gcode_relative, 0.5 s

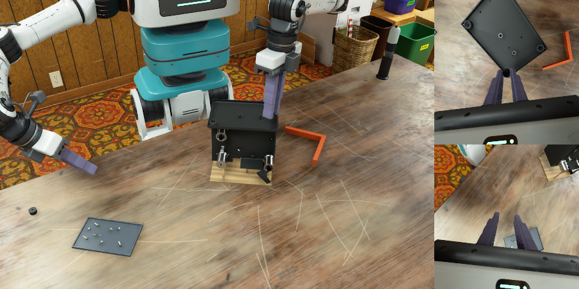R 424 -396 126, -14 53 -84, 81 54 21, 36. L 524 65 241, 3 -7 -100, -51 86 -7, 17. Base. Camera 1245 -359 798, -73 28 -63, 37 93 -1

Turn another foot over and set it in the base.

T1 G91 G1 X-12.4 Y-94.5 Z-44.5 A-19.0 B-4.6 C-1.5 S35.8
T2 G91 G1 X4.2 Y4.5 Z-19.7 A2.9 B1.5 C0.5 S0.3
